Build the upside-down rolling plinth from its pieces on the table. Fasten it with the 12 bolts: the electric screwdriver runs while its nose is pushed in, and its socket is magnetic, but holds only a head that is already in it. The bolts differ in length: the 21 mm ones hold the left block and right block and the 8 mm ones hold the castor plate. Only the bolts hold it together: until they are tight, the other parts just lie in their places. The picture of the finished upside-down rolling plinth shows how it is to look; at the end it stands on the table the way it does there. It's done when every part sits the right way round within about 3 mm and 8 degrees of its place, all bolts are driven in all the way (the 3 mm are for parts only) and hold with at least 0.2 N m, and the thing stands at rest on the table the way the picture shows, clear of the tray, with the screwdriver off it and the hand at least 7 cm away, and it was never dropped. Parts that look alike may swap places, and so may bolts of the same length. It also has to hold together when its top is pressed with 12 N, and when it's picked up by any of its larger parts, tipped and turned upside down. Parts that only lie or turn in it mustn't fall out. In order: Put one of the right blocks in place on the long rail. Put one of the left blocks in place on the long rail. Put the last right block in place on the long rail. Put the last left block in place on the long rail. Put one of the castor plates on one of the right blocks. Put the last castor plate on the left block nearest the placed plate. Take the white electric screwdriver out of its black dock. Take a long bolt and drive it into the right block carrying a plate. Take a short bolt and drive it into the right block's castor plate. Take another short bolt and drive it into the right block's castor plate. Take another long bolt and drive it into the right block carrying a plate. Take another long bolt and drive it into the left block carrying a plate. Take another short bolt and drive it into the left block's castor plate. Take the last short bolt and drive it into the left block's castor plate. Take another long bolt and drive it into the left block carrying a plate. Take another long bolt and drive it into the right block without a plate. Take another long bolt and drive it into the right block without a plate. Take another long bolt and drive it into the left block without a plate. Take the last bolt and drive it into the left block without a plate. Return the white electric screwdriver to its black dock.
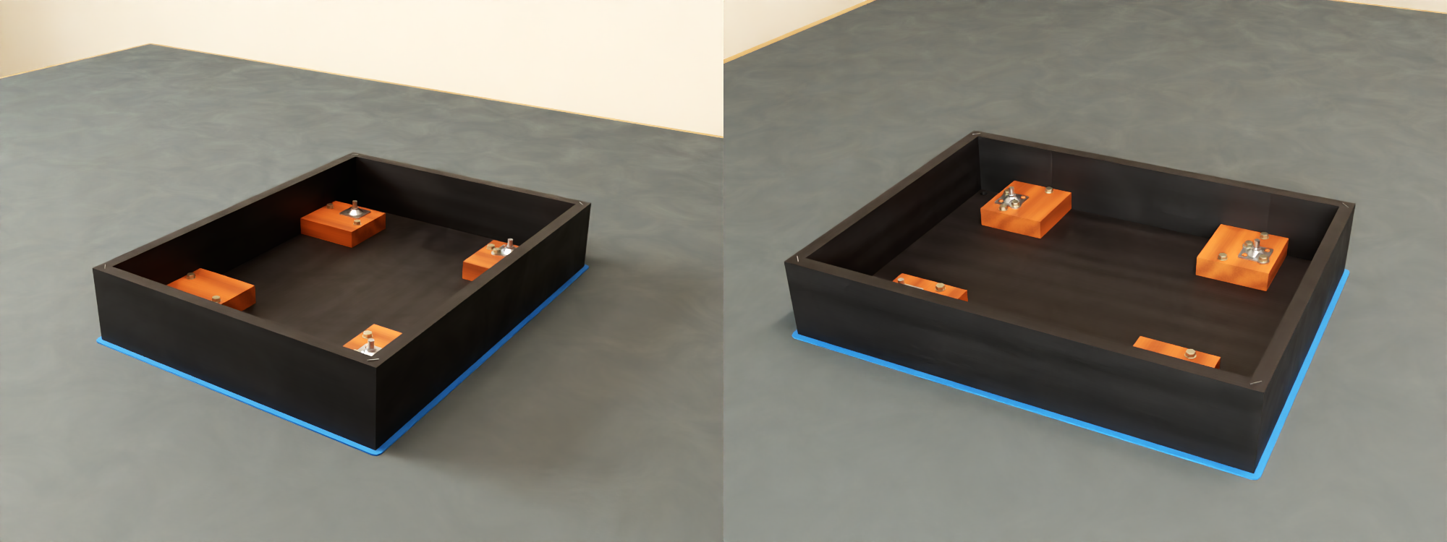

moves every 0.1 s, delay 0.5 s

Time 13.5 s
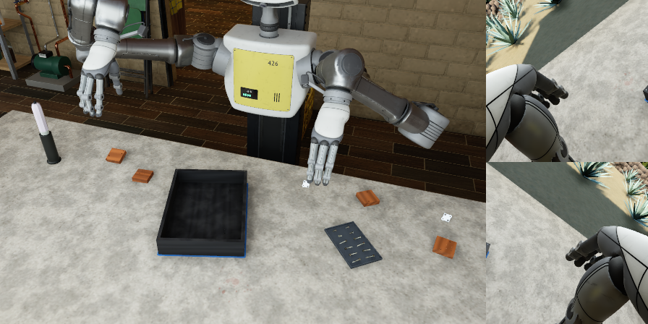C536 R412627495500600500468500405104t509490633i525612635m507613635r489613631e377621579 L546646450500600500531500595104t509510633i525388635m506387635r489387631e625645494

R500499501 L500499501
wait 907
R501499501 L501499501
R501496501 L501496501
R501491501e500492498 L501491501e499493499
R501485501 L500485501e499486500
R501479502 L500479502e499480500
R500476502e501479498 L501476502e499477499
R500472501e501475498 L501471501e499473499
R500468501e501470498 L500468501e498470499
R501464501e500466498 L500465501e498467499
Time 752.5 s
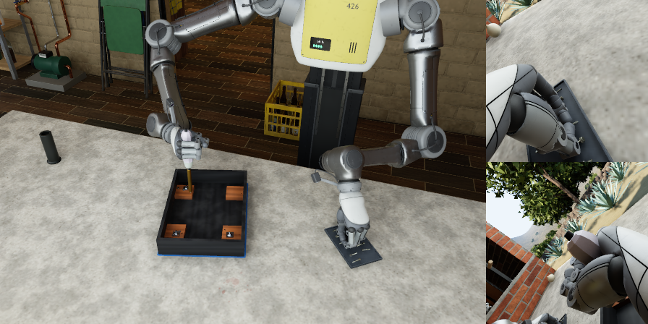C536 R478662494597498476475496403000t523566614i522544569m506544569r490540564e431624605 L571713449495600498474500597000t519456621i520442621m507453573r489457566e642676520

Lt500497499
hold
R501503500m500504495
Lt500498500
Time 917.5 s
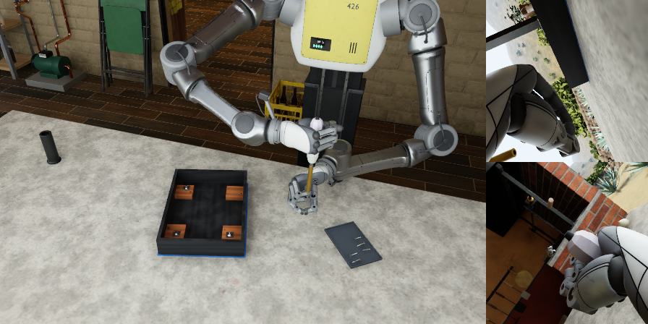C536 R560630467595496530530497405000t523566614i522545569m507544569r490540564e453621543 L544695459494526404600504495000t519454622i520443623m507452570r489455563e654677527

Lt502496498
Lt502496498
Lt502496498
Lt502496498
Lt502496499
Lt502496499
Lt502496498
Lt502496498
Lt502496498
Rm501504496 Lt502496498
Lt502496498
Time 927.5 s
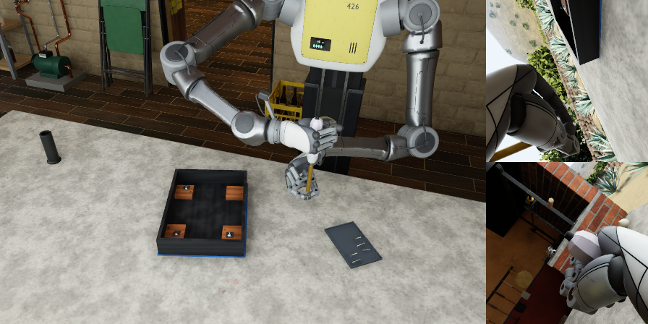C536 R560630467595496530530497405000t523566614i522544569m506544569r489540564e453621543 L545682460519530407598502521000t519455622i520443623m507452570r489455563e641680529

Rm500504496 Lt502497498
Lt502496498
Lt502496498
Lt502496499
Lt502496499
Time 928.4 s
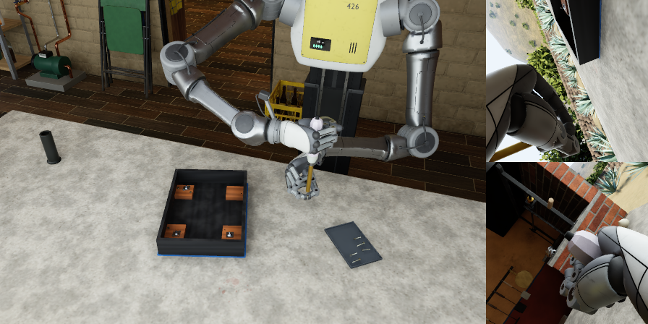C536 R560630467595496530530497405000t523566614i522544569m506544569r489540564e453621543 L545682460519530407598502521000t519455622i520443623m507452570r489455563e641680529

Lt502496498
Lt502496498
Lt502496498
Lt502496498
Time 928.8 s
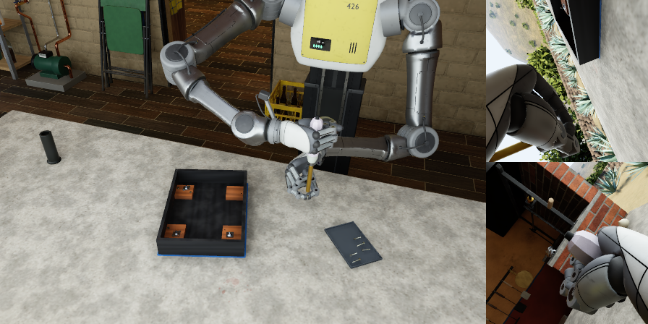C536 R560630467595496530530497405000t523566614i522544569m505544569r489540564e453621543 L545682460519530407598502521000t519455622i520443623m507452570r489455563e641680529

Rm501504497 Lt502496498
Lt502496499
Lt502496499
Lt502496498
Lt502496498
Lt502497498
Lt502496498
Rm500503496 Lt502496498
Lt502496499
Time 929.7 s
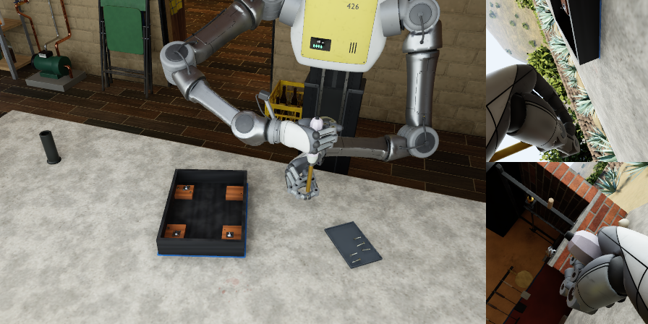C536 R560630467595496530530497405000t523566614i522544569m506544569r489540564e453621543 L545682460519530407598502521000t519454622i520443623m507452570r489455563e641680529

Lt502496499
Rr500507494 Lt502496498
Lt502496498
Lt502496498
Lt502496498
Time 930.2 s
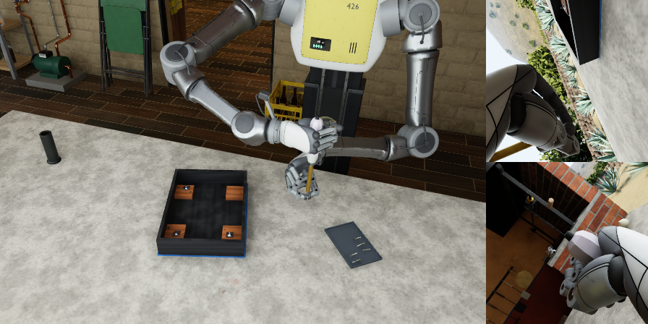C536 R560630467595496530530497405000t523566614i522544569m506544569r489540564e453621543 L545682460519530407598502521000t519455622i520443623m507452570r489455563e641680529

Lt502496498
Ri501506493 Lt502496498
Lt502496498
Lt502496498
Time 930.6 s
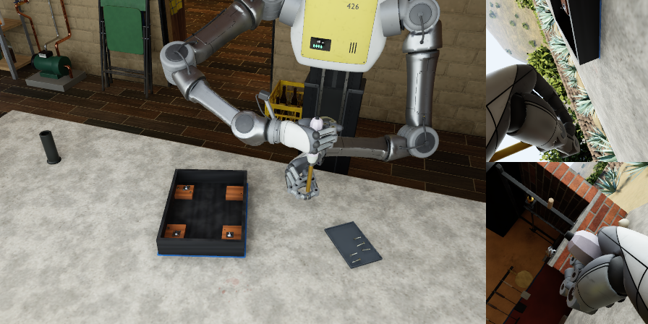C536 R560630467595496530530497405000t523566614i522544569m506543569r490540564e453621543 L545682460519530407598502521000t519454622i520443623m507452570r489455563e641680529

L500496500501500499500t502496498e498498493
L499492500503499499500t502496499
Rm499504497r499507493 L499491501t502496499
L499491502502499500500t502496498
L500492501t502497498
L501493501500500500500t502497498
L501496501t502496498
Rm500504496 Lt502496499
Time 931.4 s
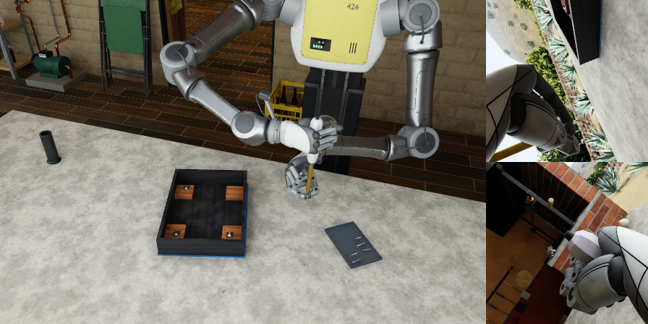C536 R560630467595496530530497405000t523566614i522544569m506543569r490540564e453621543 L544680459520533408598501522000t519454622i520443623m507452570r489455563e640680527

Lt502496499
Lt502496499
Rm501504496 L501500500t502496498
L501503500t502496498
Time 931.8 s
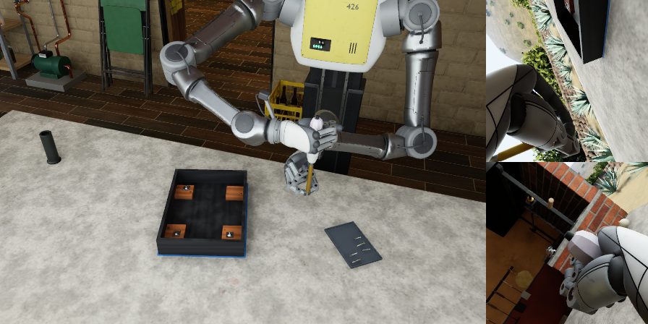C536 R560630467595496530530497405000t523566614i522544569m505544569r489540564e453621543 L544677460521534408598500522000t519455622i520443623m507452570r489455563e639680527

L500507500t502496498
L500508501t502496498
Ri500507494 L501505502t502496498
L501502502t502496499
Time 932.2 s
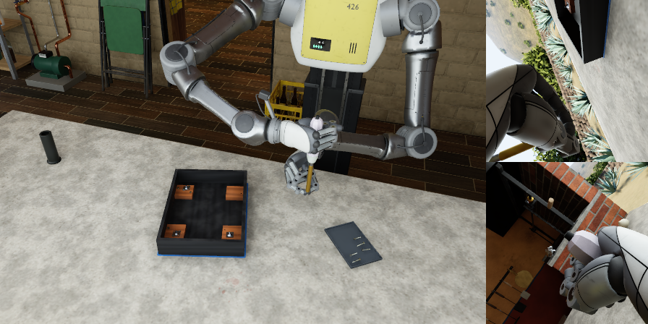C536 R560630467595496530530497405000t523566614i522544569m505544569r489540564e453621543 L544677460521533408598500522000t519454622i520443623m507452570r489455563e639680527

L501500501t502496499
Lt502496498
Lt502497498
Lt502497498
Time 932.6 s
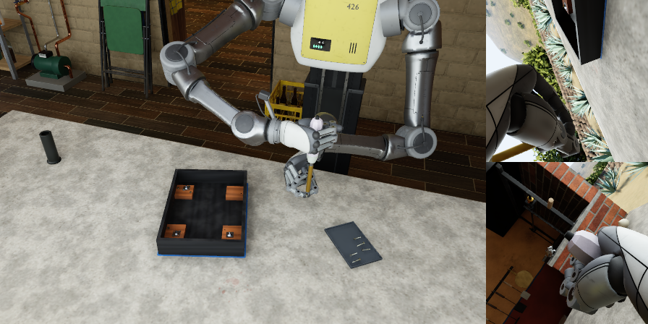C536 R560630467595496530530497405000t523566614i522544569m506544569r489540564e453621543 L544680459521533408598500522000t519454622i520443623m507452570r489455563e639680528

Rm499504496 Lt502496499
Ri501506494 Lt502496499
Lt502496498
Rr499507494 Lt502496498
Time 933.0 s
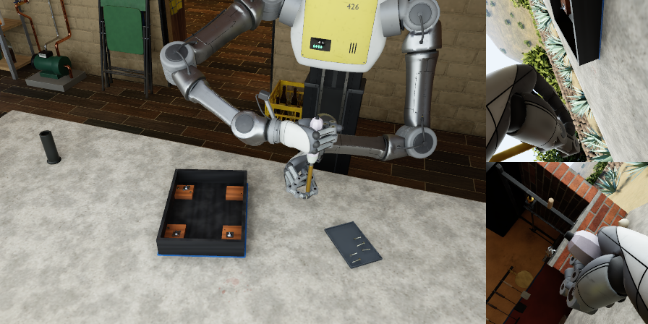C536 R560630467595496530530497405000t523566614i522545569m506544569r489540564e453621543 L544681459521533408598500522000t519454622i520443623m507452570r489455563e639680528

Lt502496498
Lt502496499
Rm501504496 Lt502496499
Lt502496498
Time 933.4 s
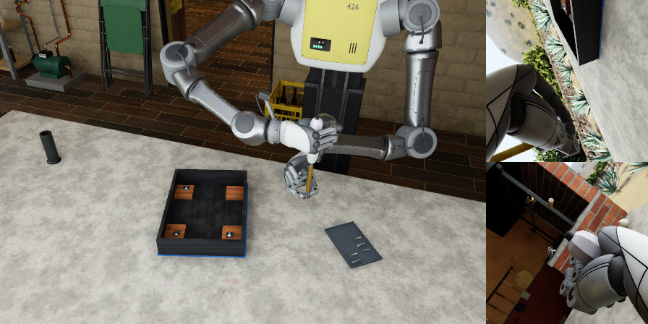C536 R560630467595496530530497405000t523566614i522545569m505544569r489540564e453621543 L544681459521533408598500522000t519454622i520443623m507452570r489455563e639680528

Lt502497498
Lt502497498
Lt502496499
Lt502496499
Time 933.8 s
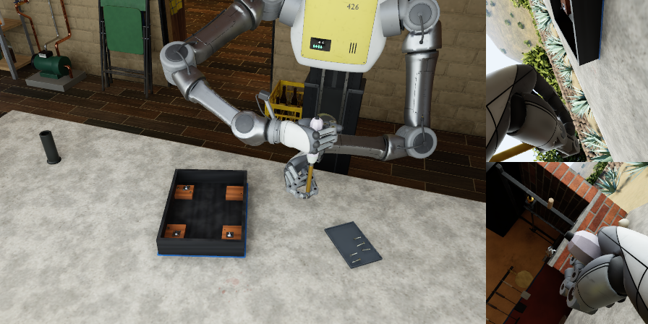C536 R560630467595496530530497405000t523566614i522545569m505544569r489540564e453621543 L544681459521533408598500522000t519454622i520443623m507452570r489455563e639680528

Lt502496499
Lt502496498
Lt502497498
Lt502497498
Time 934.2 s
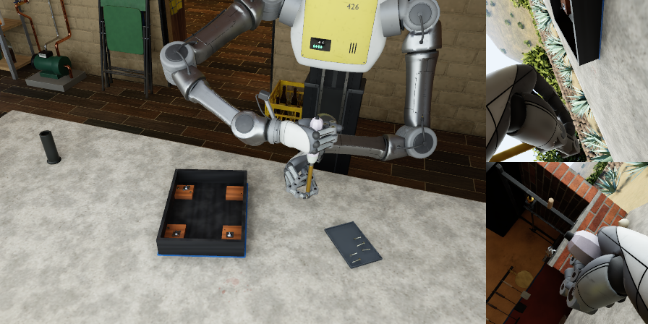C536 R560630467595496530530497405000t523566614i522545569m506544569r489540564e453621543 L544681459521533408598500522000t519455622i520443623m507452570r489455563e639680528

Rr500507493 Lt502496499
Ri501506493m500504497 Lt502496499
Lt502496499
Lt502496498
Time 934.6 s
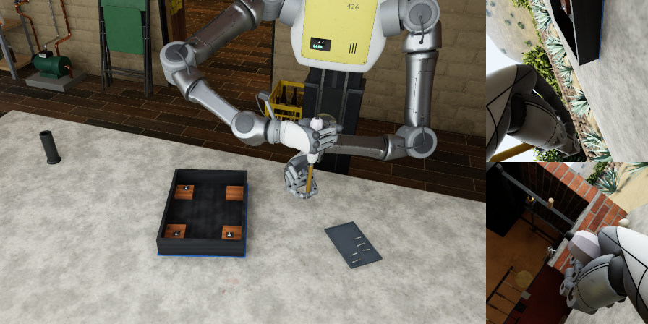C536 R560630467595496530530497405000t523566614i522545569m506544569r489540564e453621543 L544681459521533408598500522000t519454622i520443623m507452570r489455563e639680528

Lt502497498
Lt502497498
Rm499504496 Lt502496499
Rr499507493 Lt502496499
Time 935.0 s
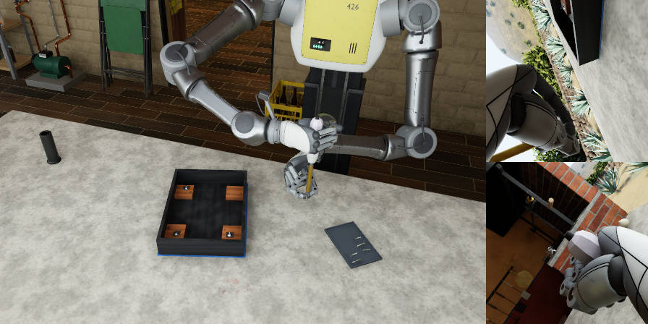C536 R560630467595496530530497405000t523566614i522544569m506544569r490540564e453621543 L544681459521533408598500522000t519454622i520443623m507452570r489455563e639680528

Lt502496499
Lt502496498
Lt502497498
Rm500504496 Lt502497499
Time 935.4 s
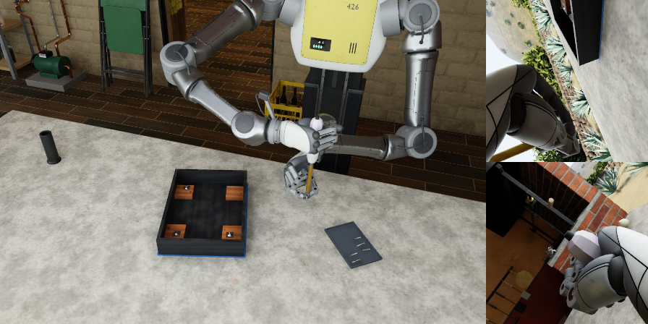C536 R560630467595496530530497405000t523566614i522544569m506544569r490540564e453621543 L544681459521533408598500522000t519455622i520443623m507452570r489455563e639680528

Lt502496499
Lt502496499
Rm501504496 Lt502496498
Lt502497498
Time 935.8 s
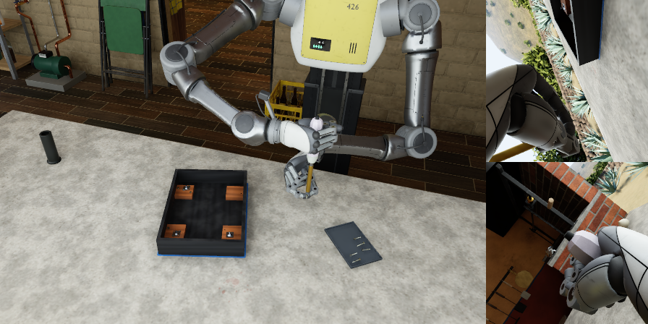C536 R560630467595496530530497405000t523566614i522544569m505544569r489540564e453621543 L544681459521533408598500522000t519454622i520443623m507452570r489455563e639680528

Lt502497499
Lt502496499
Lt502496499
Ri501507494 Lt502496498
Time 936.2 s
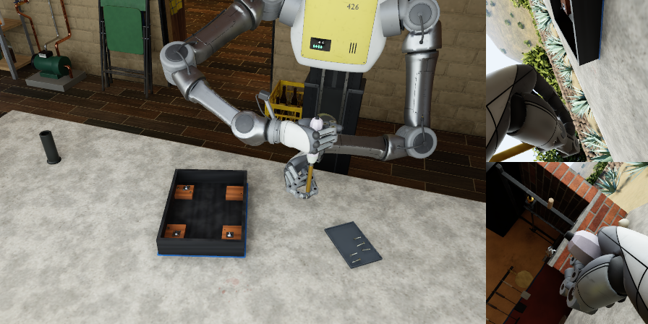C536 R560630467595496530530497405000t523566614i522544569m505544569r489540564e453621543 L544681459521533408598500522000t519454622i520443623m507452570r489455563e639680528

Lt502497498
Lt502497499
Lt502496499
Lt502496499
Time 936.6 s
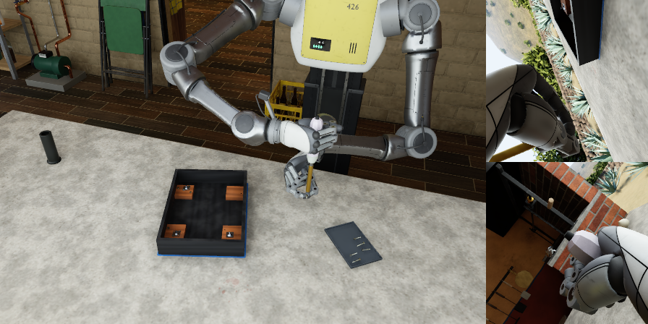C536 R560630467595496530530497405000t523566614i522544569m506543569r489540564e453621543 L544681459521533408598500522000t519454622i520443623m507452570r489455563e639680528

Lt502497498
Lt502497498
Rm499504497r499507494 Lt502497499
Ri500506494 Lt502496499
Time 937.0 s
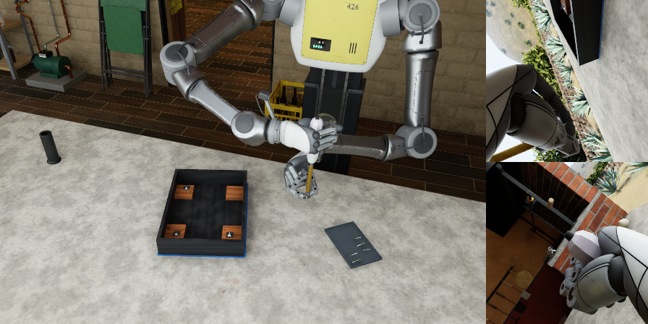C536 R560630467595496530530497405000t523566614i522545569m506544569r489540564e453621543 L544681459521533408598500522000t519455622i520443623m507452570r489455563e639680528

Lt502496499
Lt502496498
Lt502497498
L501498501499502500500t502497499
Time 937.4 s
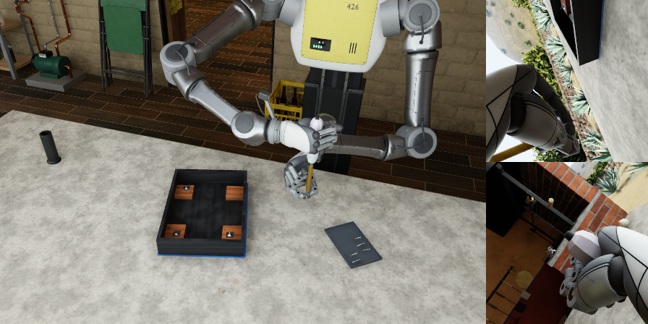C536 R560630467595496530530497405000t523566614i522545569m506544569r489540564e453621543 L544681459521533408598500522000t519455622i520443623m507452570r489455563e639680528

Rm501503496 L502496501497505499500t502496499
Rr500507493 L502494501497505499500t502496499
L501492501498504499500t502496498
L500492501t502497498
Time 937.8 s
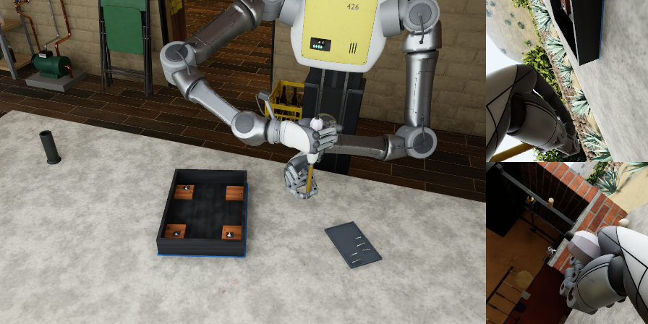C536 R560630467595496530530497405000t523566614i522545569m505544569r489540564e453621543 L544681459521533408598500522000t519454622i520443623m507452570r489455563e639680528

L500493501t502497499
Lt502496499
L501497501t502496499
Lt502496499
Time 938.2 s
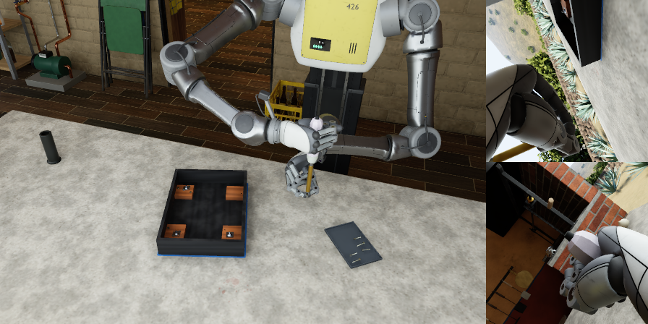C536 R560630467595496530530497405000t523566614i522545569m506544569r489540564e453621543 L544679459516530406599500517000t519454622i520443623m507452570r489455563e643679526

Ri501506493 Lt502497499
L501501501t502497499
L500504501t502497499
L500507501t502497499
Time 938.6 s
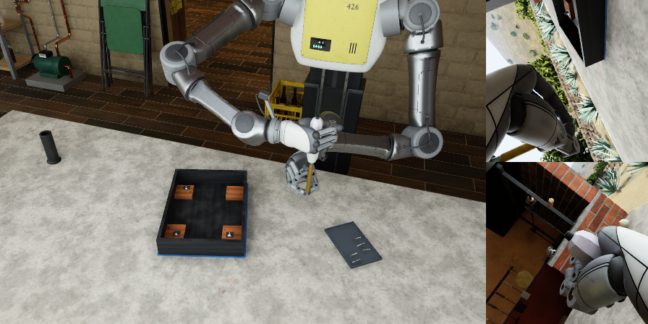C536 R560630467595496530530497405000t523566614i522545569m506543569r490540564e453621543 L544677459515530406599499515000t519454622i520443623m507452570r489455563e643679525

L501508501t502497499
L501506501t502497499
Rm499504496 Lt502497499
L501500501t502497499
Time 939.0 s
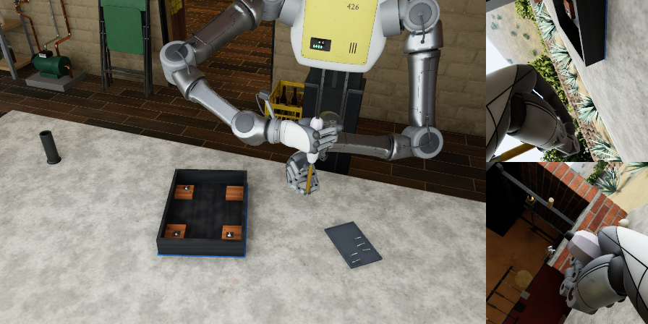C536 R560630467595496530530497405000t523566614i522544569m506543569r490540564e453621543 L544677459515530406599499515000t519454623i520443623m507452570r489455563e643679526

Lt502497499
Lt502497499
Rr499507493 Lt502497499
Rm500504497 Lt502497499
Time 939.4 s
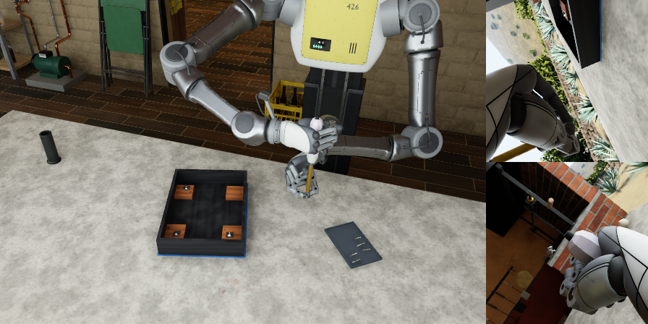C536 R560630467595496530530497405000t523566614i522544569m506543569r490540564e453621543 L544680459515530406599499515000t519454623i520443623m507452570r489455563e643679527

Lt502497499
Rm501504497 Lt502497499
Lt502497499
Lt502497499
Rm500504496 Lt502497499
Lt502497499
Ri501507494 Lt502497499
Lt502497499
Lt502497499
Rr499507494 Lt502497499
Lt502497499
Lt502497499
Lt502497499
Lt502497499
Lt502497499
Lt502497499
Lt502497499
Lt502497499
Rr500507493 Lt502497499
Lt502497499
Lt502497499
Lt502497499
Lt502497499
Lt502497499
Lt502497499
Lt502497499
Lt502497499
Rr499507493 Lt502497499
Lt502497499
Lt502497499
Ri500506493 Lt502497499
Lt502497499
Lt502497499
Rm499504496 Lt502497499
Lt502497499
Lt502497499
Lt502497499
Lt502497499
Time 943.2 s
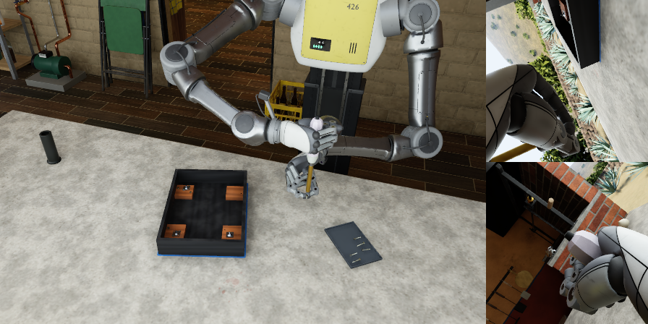C536 R560630467595496530530497405000t523566614i522544569m505544569r489540564e453621543 L544681459515530406599499515000t519454623i520443623m507452570r489455563e643679527

Ri501506493m500504496 Lt502497499
Lt502497499
Rm501504496 Lt502497499
Lt502497499
Lt502497499
Lt502497499
Lt502497499
Ri501506494 L501499501499500501500t502497499
L501497501497499503500t502497499
L502496502496499505500t502497499
L501493502496500504500t502497499
L501491502497500502500t502497499
L500492501t502497499
L500494501500500501500t502497499
L500496500t502497499
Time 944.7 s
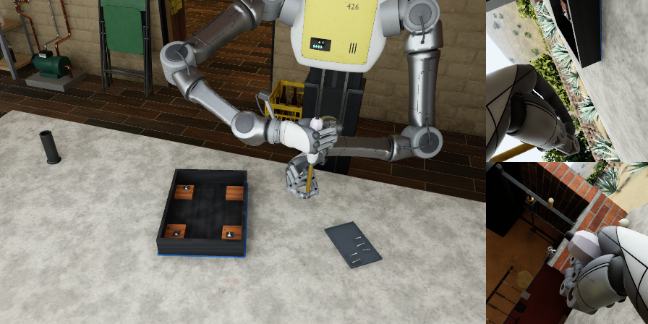C536 R560630467595496530530497405000t523566614i522544569m506544569r489540564e453621543 L544680459515528405599501516000t519454623i520443623m507452570r489455563e643680527

Lt502497499
Lt502497499
Lt502497498
L501502501t502497498e501498497
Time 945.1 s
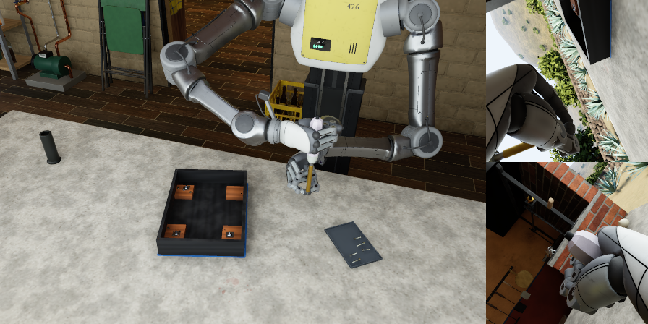C536 R560630467595496530530497405000t523566614i522544569m506544569r489540564e453621543 L544677460514526404599506516000t519454623i520443623m507452570r489455563e644680528

L501506501t502497499
L501508501t502496499
L501508501t502496499
L501504501i500503499
Rm499504497r500507494
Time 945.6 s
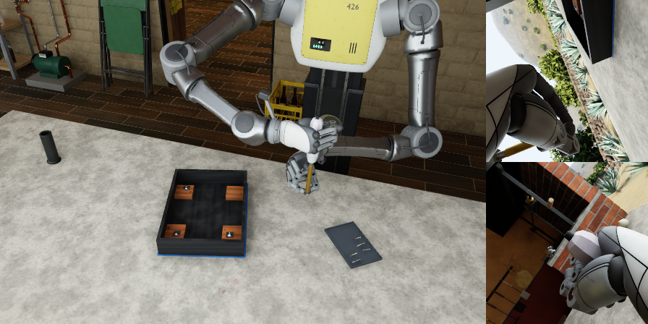C536 R560630467595496530530497405000t523566614i522544569m506544569r489540564e453621543 L544677460514526404599507516000t519454622i520443623m507452570r489455563e644680528

L501498501
hold
Lt500496498
Lt500496498
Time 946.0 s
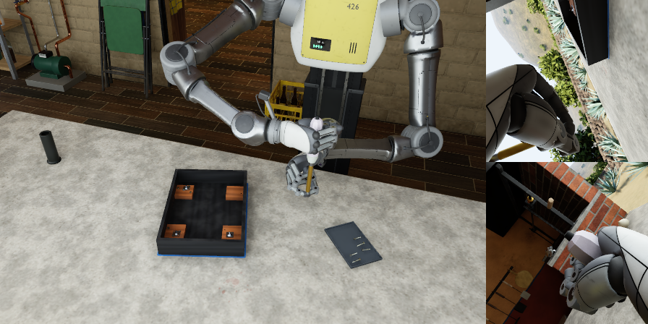C536 R560630467595496530530497405000t523566614i522544569m506544569r489540564e453621543 L544680460514526404599506516000t519453622i520444623m507452570r489455563e644680529

hold
Rm501503496
Ri500507494r499507493
hold
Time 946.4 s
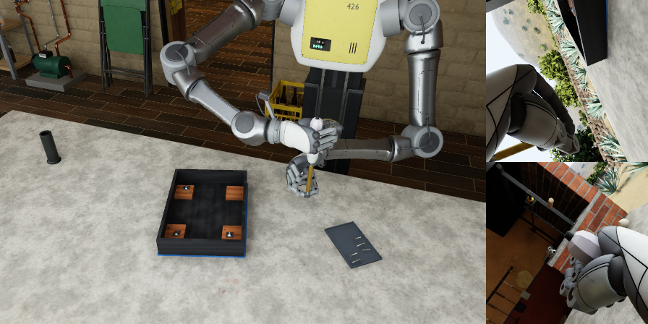C536 R560630467595496530530497405000t523566614i522544569m505544569r490540564e453621543 L544680460514526404599507516000t519454622i520444623m507452570r489455563e644680529

hold
hold
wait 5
Ri501506493m500504496
hold
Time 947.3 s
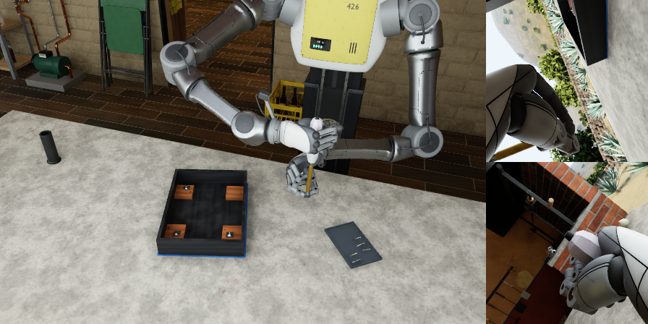C536 R560630467595496530530497405000t523566614i522545569m506543569r489540564e453621543 L544680460514526404599506516000t519454622i520444623m507452570r489455563e644680529

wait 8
Ri501506494
Rm499504497
hold
hold
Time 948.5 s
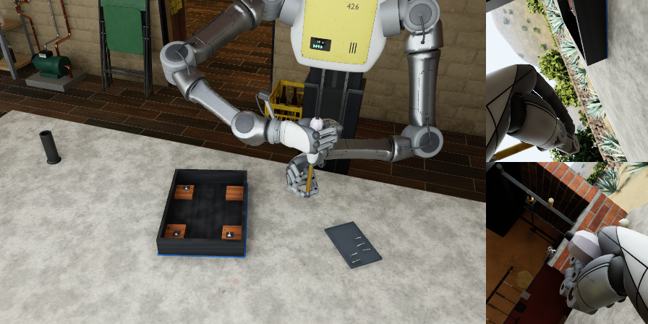C536 R560630467595496530530497405000t523566614i522544569m506544569r489540564e453621543 L544680460514526404599506516000t519454622i520444623m507452570r489455563e644680529

hold
hold
hold
Rm501503496
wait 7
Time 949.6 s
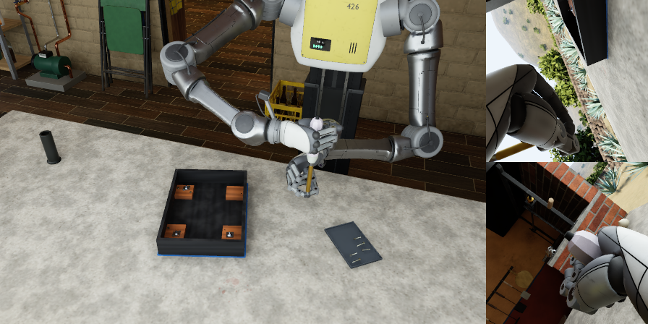C536 R560630467595496530530497405000t523566614i522544569m506543569r489540564e453621543 L544680460514526404599506516000t519454622i520444623m507452570r489455563e644680529

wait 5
Rm500504497
hold
hold
hold
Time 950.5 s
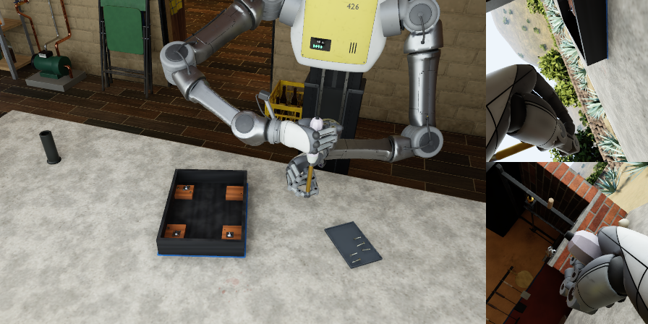C536 R560630467595496530530497405000t523566614i522544569m506543569r489540564e453621543 L544680460514526404599506516000t519454622i520444623m507452570r489455563e644680529

hold
Rm499504496
hold
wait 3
Rm500504496
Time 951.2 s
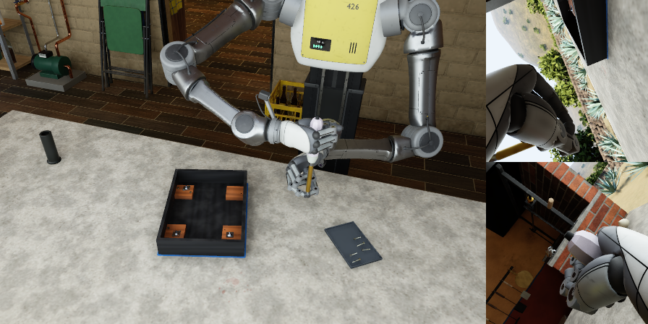C536 R560630467595496530530497405000t523566614i522544569m505544569r489540564e453621543 L544680460514526404599506516000t519454622i520444623m507452570r489455563e644680529

hold
Rm501504496
hold
hold
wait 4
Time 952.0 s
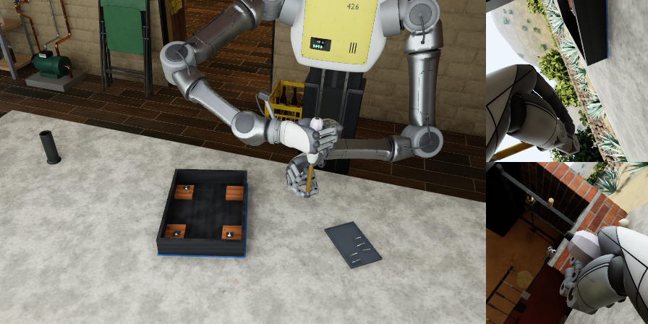C536 R560630467595496530530497405000t523566614i522544569m506544569r489540564e453621543 L544680460514526404599506516000t519454622i520444623m507452570r489455563e644680529

hold
hold
hold
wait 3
Ri500507494
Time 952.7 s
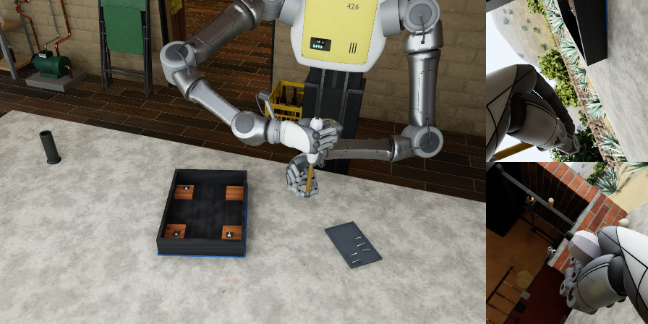C536 R560630467595496530530497405000t523566614i522544569m506544569r489540564e453621543 L544680460514526404599506516000t519454622i520444623m507452570r489455563e644680529

Rm499504496
hold
hold
hold
hold
hold
Ri501506493m501504496
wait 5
L500499504t501491496i502509496m500501502r500500501
L499498512t502482491i504517490
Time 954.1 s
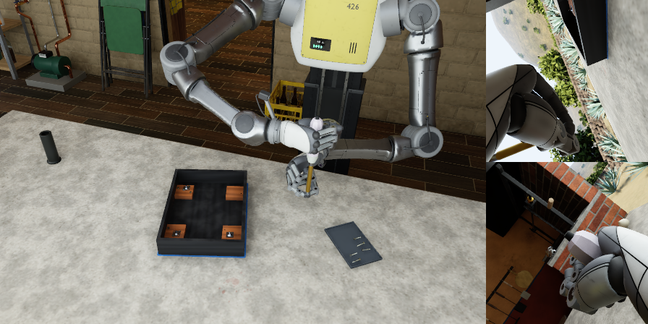C536 R560630467595496530530497405000t523566614i522544569m506544569r489540564e453621543 L544680460514526404599506516000t519454622i520444623m507452570r489455563e644680529

L506497514502502500500t503474485i505523483m499500500r500499500
L521498508507507501500t502480489i503518488m500499498r500499499
R497499500500501501500 L535499496511511501500t502481490i503516489m500500499r500500499
R489502498500502501500 L544500486514514501500t502481490i503517489e564470474
R475504497499504501500 L547500480516515500500t502481490i503517489
R461506495499507500500 L547501478516515499500t502480489i503518488
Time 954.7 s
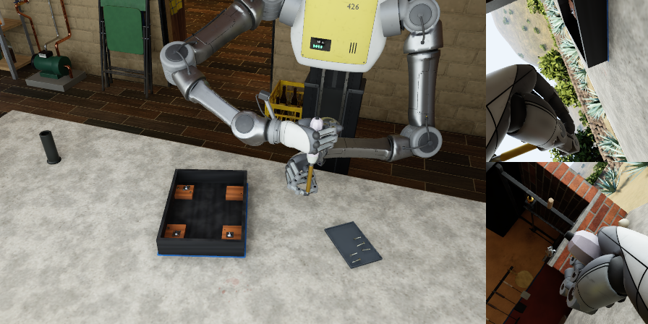C536 R560630467595496530530497405000t523566614i522544569m506544569r489540564e453621543 L545680463513527405599506515000t519453622i520446623m507452571r489455563e646681530

R451508495500508500500 L546501478515515498500t502481490i503517489
R448510495500508500500i501506494 L545501479515514498500t502481490
R449511495499508500500m499504496 L540501481513512498500t502481490
R450511494499509500500 L530501485510510498500t502481490
